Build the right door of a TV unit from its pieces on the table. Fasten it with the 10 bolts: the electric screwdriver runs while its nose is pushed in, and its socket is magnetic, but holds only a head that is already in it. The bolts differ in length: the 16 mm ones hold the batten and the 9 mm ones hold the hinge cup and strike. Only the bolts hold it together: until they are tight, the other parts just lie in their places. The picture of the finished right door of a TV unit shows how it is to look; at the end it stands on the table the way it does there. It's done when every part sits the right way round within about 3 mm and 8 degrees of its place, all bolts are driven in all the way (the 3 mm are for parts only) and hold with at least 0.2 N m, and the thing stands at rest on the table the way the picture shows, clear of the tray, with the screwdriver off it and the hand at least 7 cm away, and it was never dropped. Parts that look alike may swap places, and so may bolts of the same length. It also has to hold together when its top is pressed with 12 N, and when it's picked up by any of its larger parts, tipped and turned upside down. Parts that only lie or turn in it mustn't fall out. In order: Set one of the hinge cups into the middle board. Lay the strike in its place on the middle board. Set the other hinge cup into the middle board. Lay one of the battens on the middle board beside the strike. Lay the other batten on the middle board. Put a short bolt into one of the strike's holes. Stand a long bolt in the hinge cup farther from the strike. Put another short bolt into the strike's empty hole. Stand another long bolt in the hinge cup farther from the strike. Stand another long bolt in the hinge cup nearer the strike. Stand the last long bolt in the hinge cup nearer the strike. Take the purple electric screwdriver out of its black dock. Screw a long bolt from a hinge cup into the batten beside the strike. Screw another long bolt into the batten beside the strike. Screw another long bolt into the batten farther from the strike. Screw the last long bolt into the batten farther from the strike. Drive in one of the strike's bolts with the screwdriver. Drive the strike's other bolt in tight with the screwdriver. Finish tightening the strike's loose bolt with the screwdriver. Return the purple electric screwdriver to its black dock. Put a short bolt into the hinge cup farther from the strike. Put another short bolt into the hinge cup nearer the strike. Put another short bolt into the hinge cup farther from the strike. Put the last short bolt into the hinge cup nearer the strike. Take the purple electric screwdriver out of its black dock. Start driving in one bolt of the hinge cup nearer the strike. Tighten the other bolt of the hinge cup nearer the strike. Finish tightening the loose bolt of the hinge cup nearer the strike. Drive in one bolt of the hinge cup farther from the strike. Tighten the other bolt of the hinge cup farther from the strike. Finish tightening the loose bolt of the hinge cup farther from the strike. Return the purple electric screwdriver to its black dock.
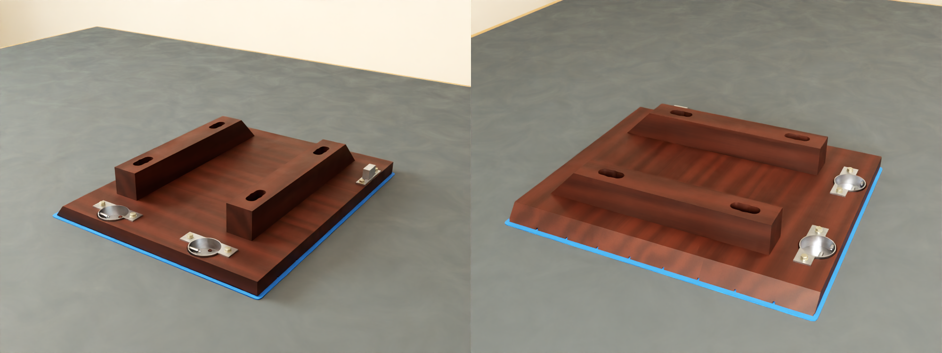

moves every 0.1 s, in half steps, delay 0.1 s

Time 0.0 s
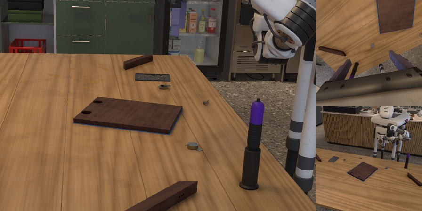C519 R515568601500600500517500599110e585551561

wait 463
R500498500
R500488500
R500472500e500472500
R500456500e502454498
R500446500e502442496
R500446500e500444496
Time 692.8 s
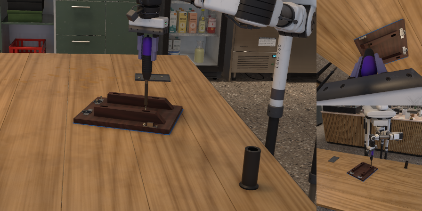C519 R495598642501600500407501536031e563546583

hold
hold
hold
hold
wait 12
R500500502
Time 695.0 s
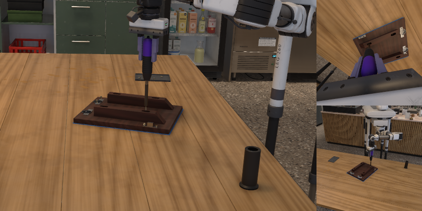C519 R496599644501600500407501536031e562547584

R500508500
R500508500
R500508500
R498508500
R498508500
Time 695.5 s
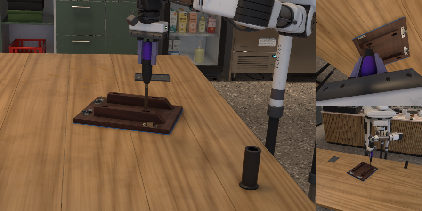C519 R496602644501600500407501536031e562548583

R500506500
R500504502
R500502502
R500502502
R502502500
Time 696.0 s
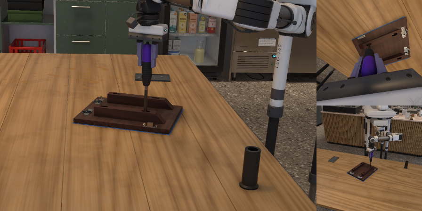C519 R495603644501600500407501536031e561549583

R500498500
R500498500
hold
hold
hold
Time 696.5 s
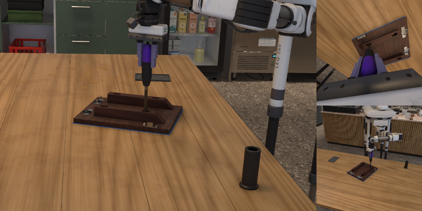C519 R495603644501600500407501536031e561549583

hold
hold
hold
hold
hold
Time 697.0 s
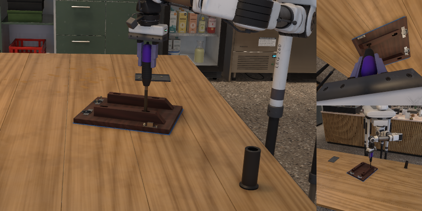C519 R495603644501600500407501536031e561549583

hold
R502498500
R502496500
R502494498
hold
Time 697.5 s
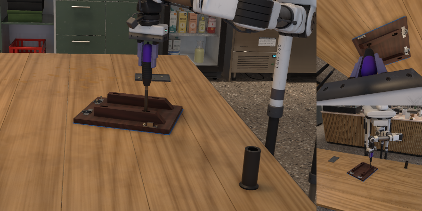C519 R496603644501600500407501536031e562549583

R500498498
R500500500
R500502500
R500502502
R500502502
